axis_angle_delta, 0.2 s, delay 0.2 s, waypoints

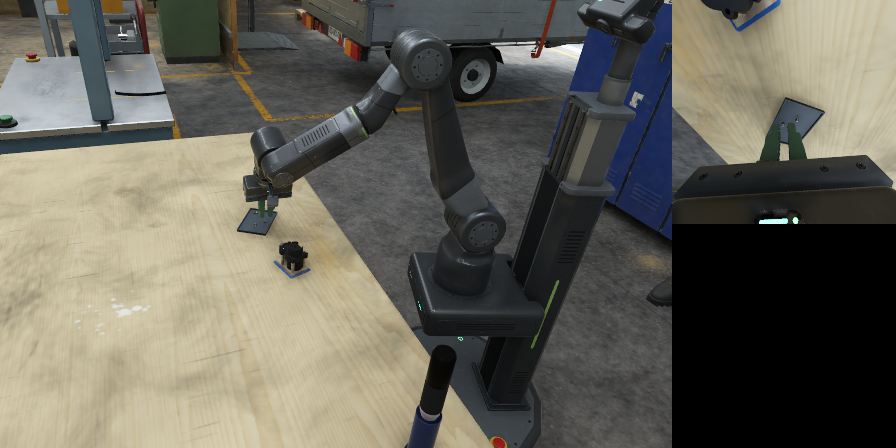R 572 -83 821, 8 -33 -94, 97 26 -1, 10. Base. Camera 494 1000 1488, -8 -84 -54, -100 5 6

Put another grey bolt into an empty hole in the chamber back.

position: 0.7 -3.4 -1.8; rotation: -0.85 -0.18 -0.49 19.7; gripper: 1.0
base: 0.0 0.0 0.0
